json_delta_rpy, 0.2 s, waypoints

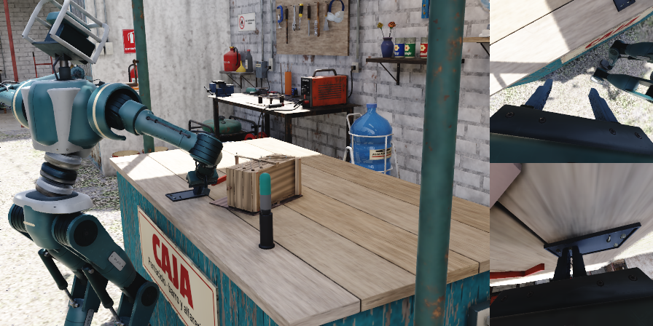R 418 -210 20, 33 60 -73, -87 49 0, 6. L 392 324 273, 11 -32 -94, -94 -34 0, 69. Base. Camera -1024 -1475 599, 79 56 -24, 57 -82 -3

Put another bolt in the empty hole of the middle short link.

{"right": {"position": {"x": 1.9, "y": -1.1, "z": 24.1}, "rotation": {"roll": -0.5, "pitch": 0.1, "yaw": 0.0}, "grip": 0.00}, "left": {"position": {"x": -0.1, "y": 0.0, "z": 0.1}}, "base": {"forward": 0.1, "left": 0.1, "turn_left": 0.0}}
